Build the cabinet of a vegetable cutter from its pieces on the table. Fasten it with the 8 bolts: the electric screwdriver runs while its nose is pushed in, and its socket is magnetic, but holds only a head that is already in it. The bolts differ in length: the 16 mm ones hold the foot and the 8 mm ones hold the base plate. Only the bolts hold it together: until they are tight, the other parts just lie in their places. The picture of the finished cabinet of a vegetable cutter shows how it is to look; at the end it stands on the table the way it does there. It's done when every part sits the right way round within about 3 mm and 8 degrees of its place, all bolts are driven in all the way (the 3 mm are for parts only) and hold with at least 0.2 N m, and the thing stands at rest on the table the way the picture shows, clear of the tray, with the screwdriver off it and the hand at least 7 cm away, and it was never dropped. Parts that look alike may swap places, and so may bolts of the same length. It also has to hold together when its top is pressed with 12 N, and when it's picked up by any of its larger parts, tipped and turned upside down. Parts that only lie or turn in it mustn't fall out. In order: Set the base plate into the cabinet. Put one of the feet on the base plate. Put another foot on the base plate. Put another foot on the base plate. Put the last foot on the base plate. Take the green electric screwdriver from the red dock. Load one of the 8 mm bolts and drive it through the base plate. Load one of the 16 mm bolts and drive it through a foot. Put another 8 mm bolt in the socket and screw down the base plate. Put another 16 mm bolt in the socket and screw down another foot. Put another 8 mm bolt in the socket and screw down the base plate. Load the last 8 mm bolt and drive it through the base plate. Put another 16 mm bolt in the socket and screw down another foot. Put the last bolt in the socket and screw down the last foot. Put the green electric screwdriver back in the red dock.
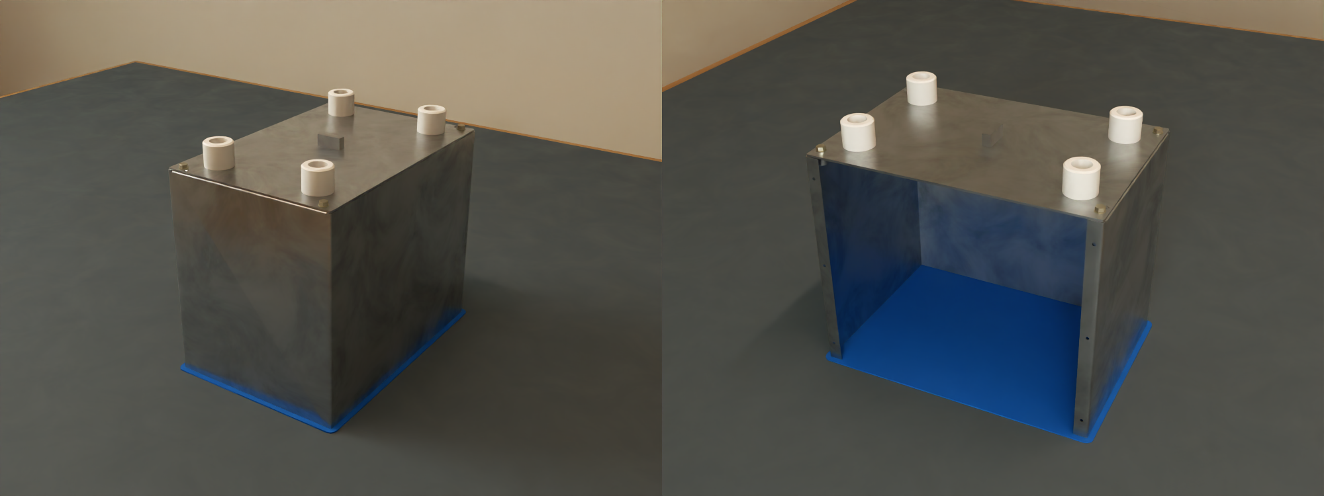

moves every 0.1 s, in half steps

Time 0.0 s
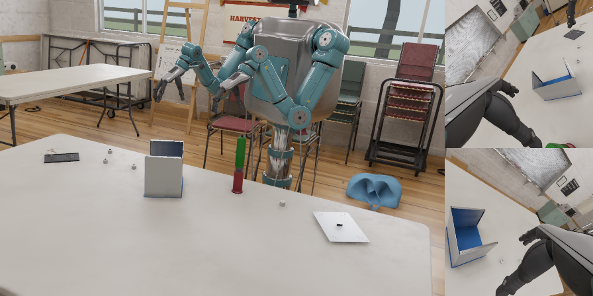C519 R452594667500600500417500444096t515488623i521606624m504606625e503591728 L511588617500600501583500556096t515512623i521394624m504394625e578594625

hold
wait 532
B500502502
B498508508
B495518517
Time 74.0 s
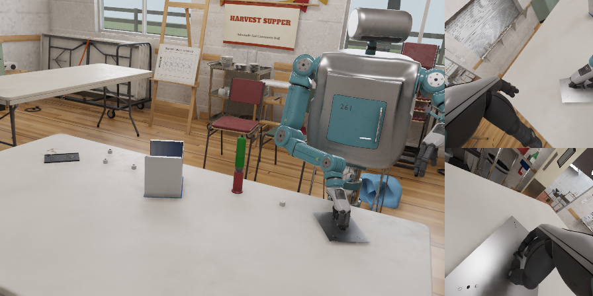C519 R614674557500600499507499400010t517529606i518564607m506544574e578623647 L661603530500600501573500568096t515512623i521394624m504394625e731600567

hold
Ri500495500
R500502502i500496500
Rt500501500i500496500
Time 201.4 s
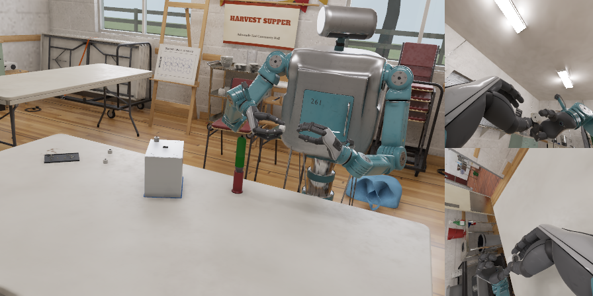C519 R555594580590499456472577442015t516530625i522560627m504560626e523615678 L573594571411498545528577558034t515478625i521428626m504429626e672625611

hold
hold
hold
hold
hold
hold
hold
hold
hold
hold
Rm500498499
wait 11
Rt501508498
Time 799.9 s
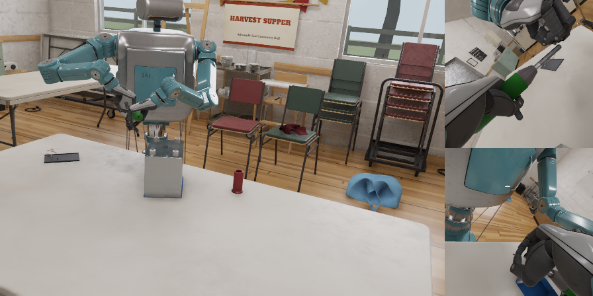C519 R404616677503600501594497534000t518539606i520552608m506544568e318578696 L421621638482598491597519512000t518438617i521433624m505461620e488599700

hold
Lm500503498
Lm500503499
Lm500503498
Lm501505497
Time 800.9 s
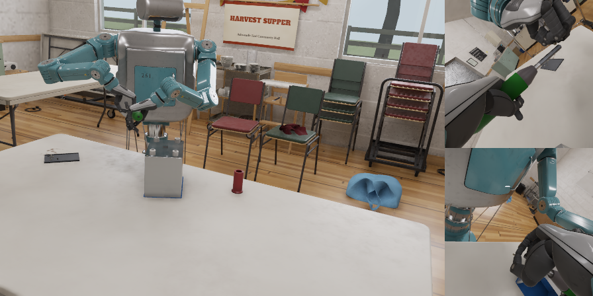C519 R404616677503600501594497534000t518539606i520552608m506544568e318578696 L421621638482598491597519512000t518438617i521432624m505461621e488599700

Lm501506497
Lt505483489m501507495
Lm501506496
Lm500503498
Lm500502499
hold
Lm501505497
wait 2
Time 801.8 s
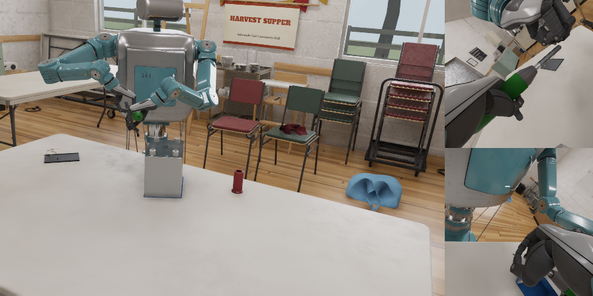C519 R404616677503600501594497534000t518539606i520552608m506544568e318578696 L421621638482598491597519512000t518438617i521432624m505462619e488599700

Lm500503499
Lm500502499
Lm500503498
Lm501505497
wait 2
Lm500503498
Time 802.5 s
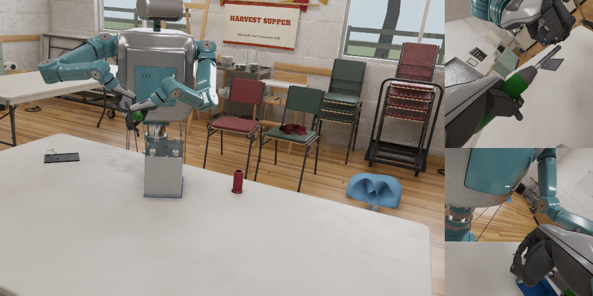C519 R404616677503600501594497534000t518539606i520552608m506544568e318578696 L421621638482598491597519512000t518438617i521432624m505462620e488599700

Lm500502499
Lm500503498
Lm501505497
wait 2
Lm500503499
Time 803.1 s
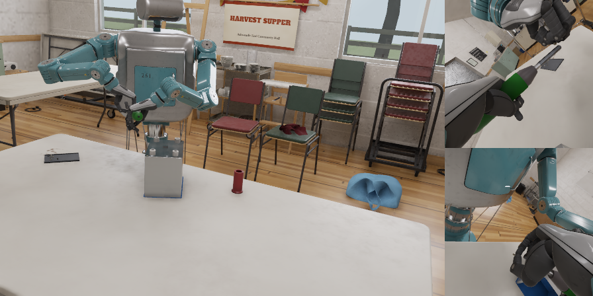C519 R404616677503600501594497534000t518539606i520552608m506544568e318578696 L421621638482598491597519512000t518438617i521432624m505462619e488599700

Lm500502499
hold
Lm501505497
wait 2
Lm500503499
Lm500502499
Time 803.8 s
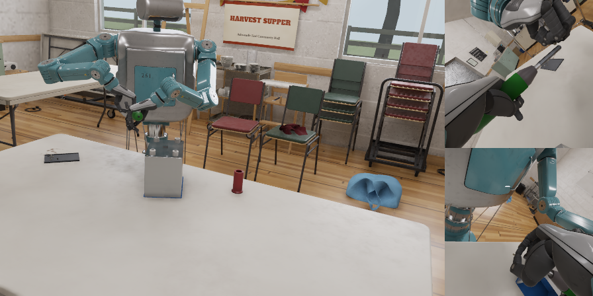C519 R404616677503600501594497534000t518539606i520552608m506544568e318578696 L421621638482598491597519512000t518438617i521432624m505462620e488599700

Lm500503498
Lm501505496
Lm501506496
Lm500505497
Lm500502499
hold
Lm500504498
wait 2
Lm501505497
hold
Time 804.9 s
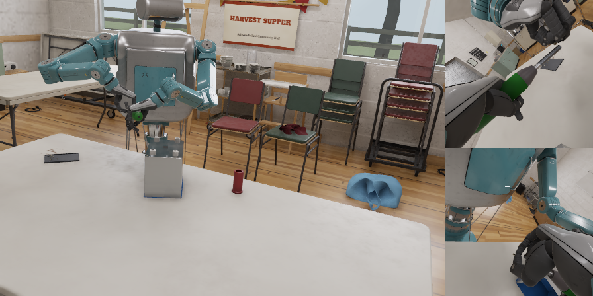C519 R404616677503600501594497534000t518539606i520552608m506544568e318578696 L421621638482598491597519512000t518438617i521432624m505462620e488599700

hold
Lm500502499
Lm500502500
Lm500502499
Lm501505497
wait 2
Lm500503499
Lm500502499
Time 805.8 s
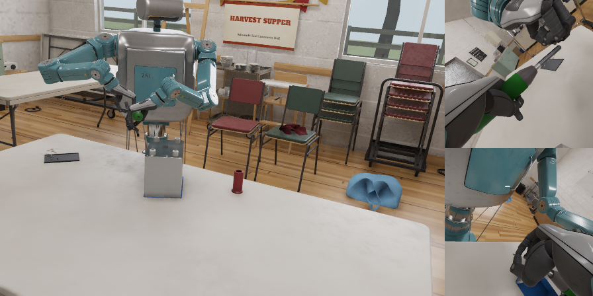C519 R404616677503600501594497534000t518539606i520552608m506544568e318578696 L421621638482598491597519512000t518438617i521432624m505462620e488599700

Lm500503498
Lm501505496
Lt505484490m501506496
Lm500505498
Lm500502499
Lm500503499
Lm501505497
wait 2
Lm500503499
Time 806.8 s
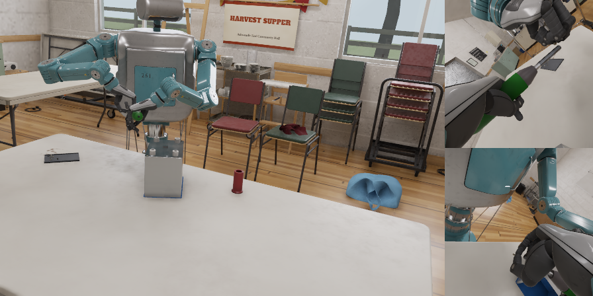C519 R404616677503600501594497534000t518539606i520552608m506544568e318578696 L421621638482598491597519512000t518438617i521432624m505462620e488599700

Lm500502499
Lm500503498
Lm501505496
Lm501506496
Lm500505498
Lm500502499
Lm500503499
Lm501505497
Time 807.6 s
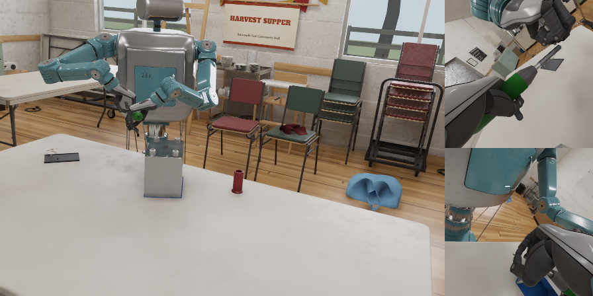C519 R404616677503600501594497534000t518539606i520552608m506544568e318578696 L421621638482598491597519512000t518438617i521432624m505462620e488599700

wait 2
Lm500503498
Lm500502499
Lm500503499
Lm501505497
Lm501506496
hold
Lm500503499
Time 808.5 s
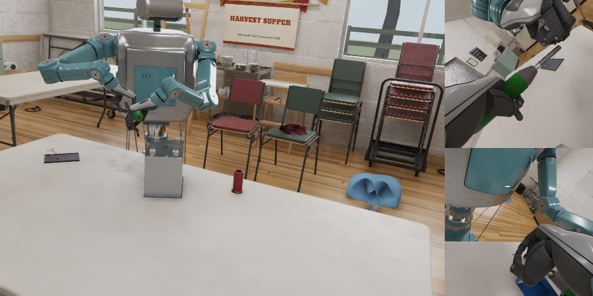C519 R404616677503600501594497534000t518539606i520552608m506544568e318578696 L421621638482598491597519512000t518438617i521432624m505462620e488599700

Lm500502499
Lm500503498
Lm501505496
Lt504484490i500517494
Lm500504498
Lm500502500
Li498516495
Li498515495m501505497
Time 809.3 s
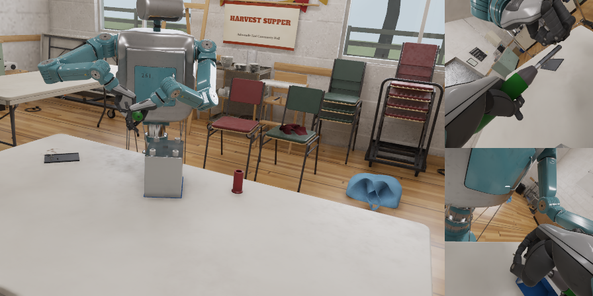C519 R404616677503600501594497534000t518539606i520552608m506544568e318578696 L421621638482598491597519512000t519438617i522433624m505461620e488599700

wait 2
Li498516495m500503499
Lm500502499
Lm500503498
Lm501505496
Lm501506496
Lm500505497
Lm500502499
hold
Lm500504498
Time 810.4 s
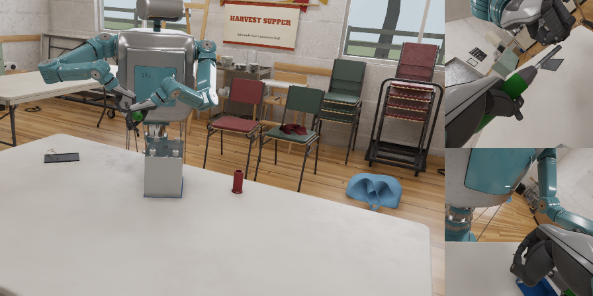C519 R404616677503600501594497534000t518539606i520552608m506544568e318578696 L421621638482598491597519512000t518438617i522432624m505462619e488599700

hold
hold
Lt505484490m501505497
hold
hold
Lm500502499
Li499517494m500502500
Lm500502499
Lm500505497
Li498516495
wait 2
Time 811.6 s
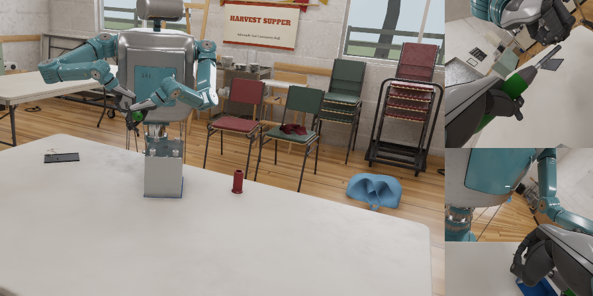C519 R404616677503600501594497534000t518539606i520552608m506544568e318578696 L421621638482598491597519512000t519438617i522432624m505462620e488599700

Lm501505497
Li499517494
Lt504484490
Lm500503499
Lm500502499
hold
Li498516495m501505497
Lm501506496
Lm501505497
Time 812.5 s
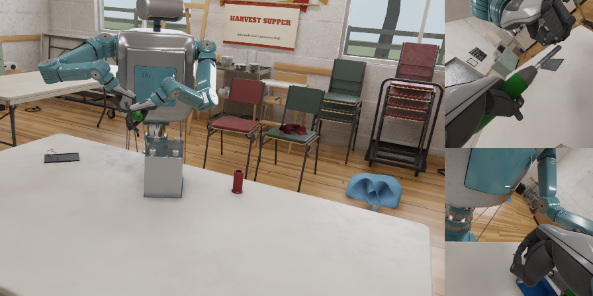C519 R404616677503600501594497534000t518539606i520552608m506544568e318578696 L421621638482598491597519512000t519438617i522432624m505462619e488599700

Lm500503498
Li499517494m500502499
hold
R500500500498500502500 L496496498m500505497
R500500500495502507500 L492494497i498516495
R500500502493504511500 L487492495
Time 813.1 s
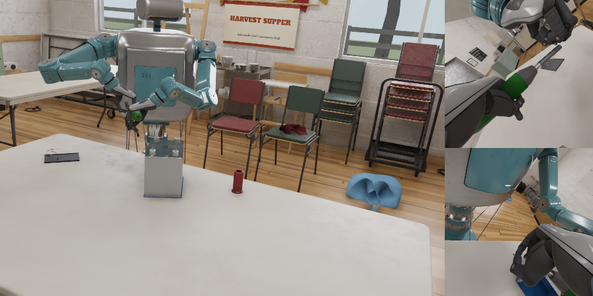C519 R404616677501600500594499533000t518539606i520552608m506544568e319578695 L420621638482598491597519512000t519438617i523433624m505462620e488599699

R502500502491504513500 L485492496
R502500500491504513500 L485494496
R502500500493502511500 L488496497
R500496502495502507500 L492496501
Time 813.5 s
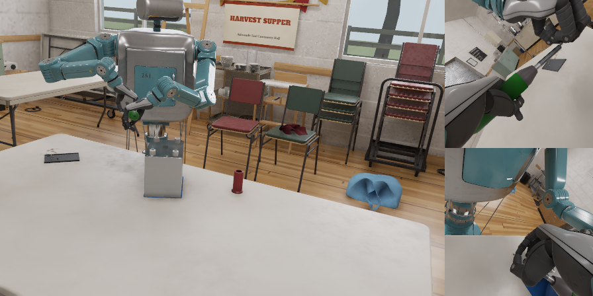C519 R404617677492599494595510531000t518539606i520552608m506544568e320577693 L417620637482598491597519512000t519438617i522432624m505462620e485597698

hold
R500500500 Li499517494
hold
hold
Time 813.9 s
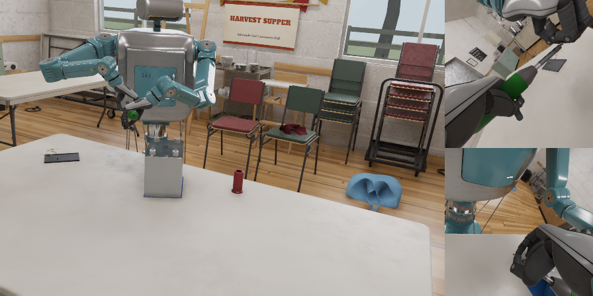C519 R404616677490599493595511530000t518539606i520552608m506544568e321576693 L416620637482598491597519512000t519438617i523433624m505462620e485597698

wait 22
Li497516494
hold
hold
Li499517494
hold
hold
hold
hold
hold
hold
hold
hold
hold
hold
hold
hold
hold
hold
hold
hold
hold
hold
hold
Lm500504498
hold
hold
hold
hold
hold
hold
hold
hold
hold
hold
hold
hold
hold
hold
Lm501505497
hold
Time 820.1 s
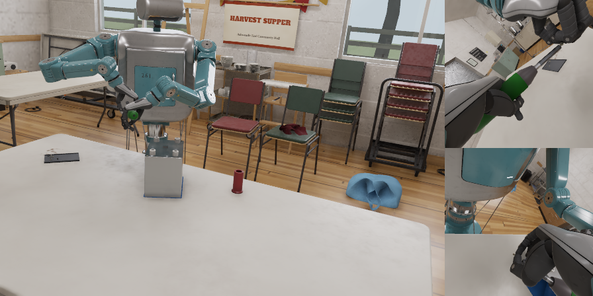C519 R404616677490599493595511530000t518539606i520552608m506544568e321576693 L416620637482598491597519512000t518438617i522432624m505462620e485597698

Lt505484490
Lm500503499
Lm500502499
Lm500503498
Lm501505497
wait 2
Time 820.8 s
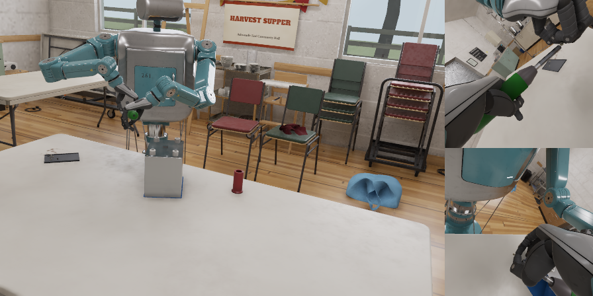C519 R404616677490599493595511530000t518539606i520552608m506544568e321576693 L416620637482598491597519512000t518438617i522432624m505462620e485597698

Lm500503498
Lm500503499
Lm500503498
Lm501505497
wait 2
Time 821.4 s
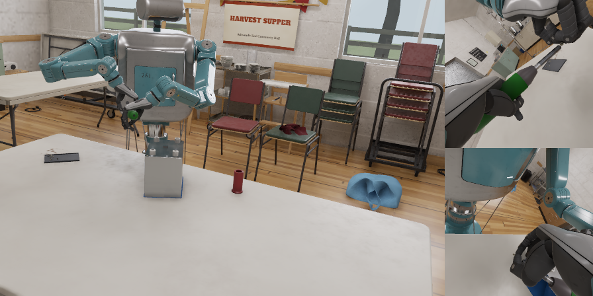C519 R404616677490599493595511530000t518539606i520552608m506544568e321576693 L416620637482598491597519512000t518438617i522432624m505462620e485597698

Lm500503498
Lm500503499
hold
Lm500505497
hold
Lm501506496
hold
Lm500504497
Lm500503498
hold
Lm500504498
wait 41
L500496502
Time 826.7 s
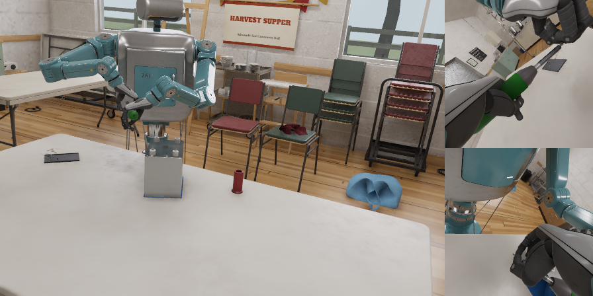C519 R404616677490599493595511530000t518539606i520552608m506544568e321576693 L416620637482598491597519512000t518438617i522432624m505462620e485597698

L498496504
L499498506
L499498506
L499498506
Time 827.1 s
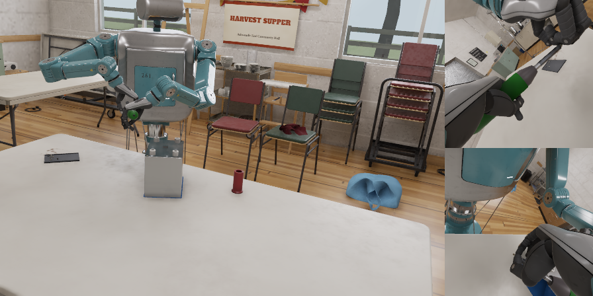C519 R404616677490599493595511530000t518539606i520552608m506544568e321576693 L416620638482598491597519512000t518438617i522432624m505462620e485598699

L498498504
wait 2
L500496502t504484490
hold
L500496502
hold
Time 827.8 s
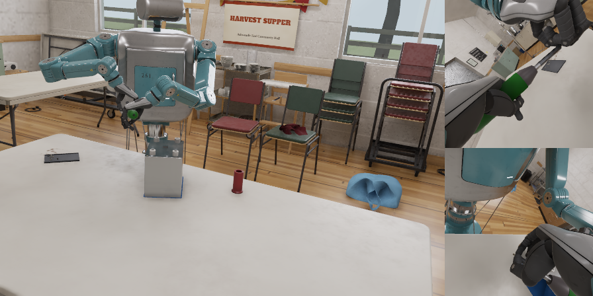C519 R404616677490599493595511530000t518539606i520552608m506544568e321576693 L416620639482598491597519512000t518438617i522432624m505462620e485598699

L498498500
L498500500
hold
R500502502 L500498502
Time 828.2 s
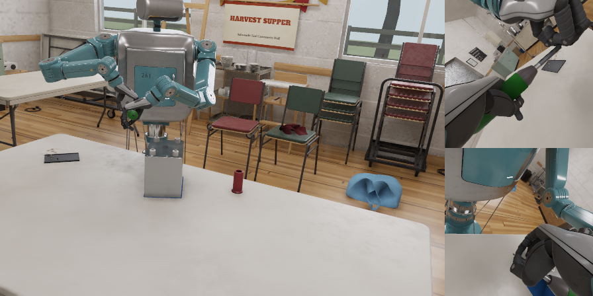C519 R404616677491599493595511530000t518539606i520552608m506544568e321576693 L416620639482598491597519512000t518438617i522432624m505462620e485599699

hold
R500498500 L502496504
R500500500
L500496502
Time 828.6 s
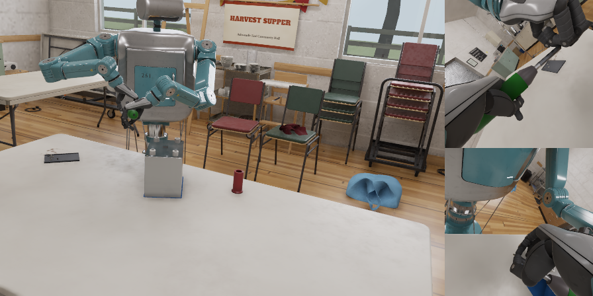C519 R404616677491599493595511530000t518539607i520552608m506544568e321576693 L416620639482598491597519512000t518438617i522432624m505462620e486599699

hold
R500496500 L498498500
L498498500
R500502500 L498498502
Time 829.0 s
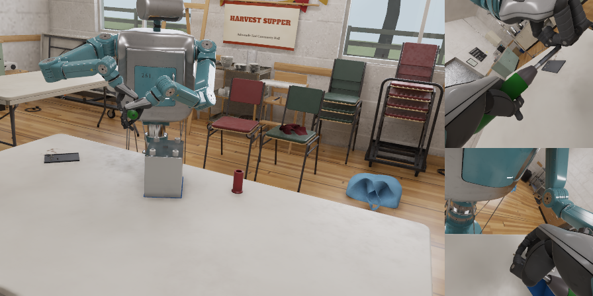C519 R404616677490599493595511530000t518539607i520552608m506544568e321576693 L416620639482598491597519512000t518438617i522432624m505462620e485599699

hold
L500500502
R500496500 L500498502
R500498500
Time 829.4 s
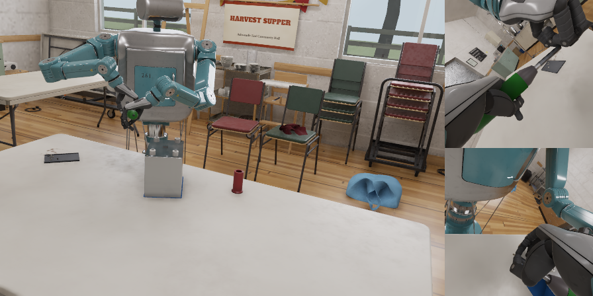C519 R404616677491599493595511530000t518539607i520552608m506544568e321576693 L416620639482598491597519512000t518438617i522432624m505462620e485599699

L500496500
L502496498
L501496494
L503496492
L503494492
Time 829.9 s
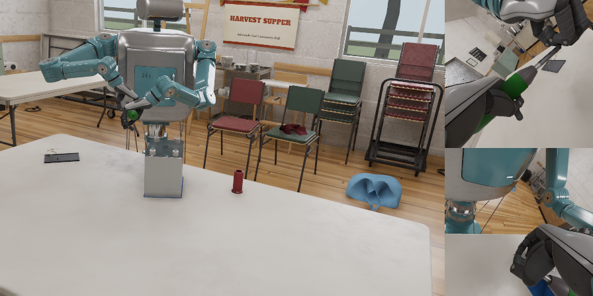C519 R404616677491599493595511530000t518539607i520552608m506544568e321576693 L416620638482598491597519512000t518438617i522432624m505462620e485598699

L505494491
L503494492
L501496494
L502496498500500500500
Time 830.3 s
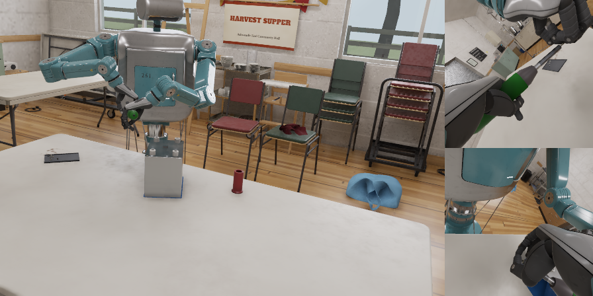C519 R404616677490599493595511530000t518539607i520552608m506544568e321576693 L416620637482598491597519512000t518438617i522432624m505462620e485597698

hold
hold
hold
hold
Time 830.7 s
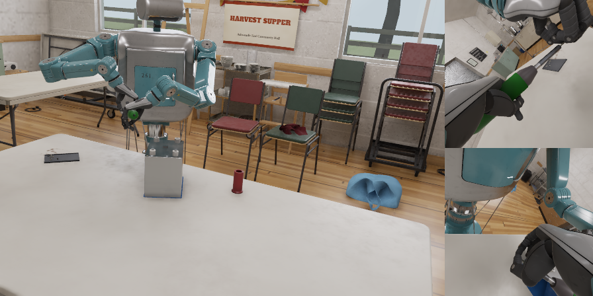C519 R404616677490599493595511530000t518539606i520552608m506544568e321576693 L417620636482598491597519512000t518438617i522432624m505462620e485597698

R500500500
hold
hold
hold
hold
hold
hold
hold
hold
hold
hold
hold
Lt505484490
hold
hold
hold
hold
hold
hold
hold
hold
hold
hold
hold
hold
hold
hold
hold
hold
hold
hold
hold
hold
hold
hold
hold
hold
hold
hold
hold
hold
hold
hold
hold
Lt504484490
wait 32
